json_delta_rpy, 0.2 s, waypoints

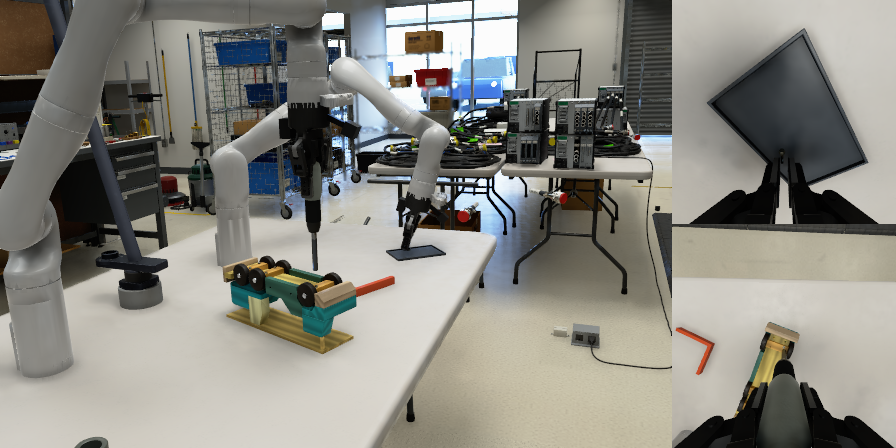R 509 -75 321, -1 0 -100, 2 -100 0, 35. L 492 576 35, -28 -3 -96, 11 -99 0, 8. Camera 990 -1062 509, -39 89 -24, 92 39 -4

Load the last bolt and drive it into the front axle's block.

{"right": {"position": {"x": -0.1, "y": 0.0, "z": 0.8}, "rotation": {"roll": 0.0, "pitch": 0.0, "yaw": 0.1}, "grip": 0.30}, "left": {"position": {"x": -0.7, "y": 0.0, "z": -0.9}, "grip": 0.11}}
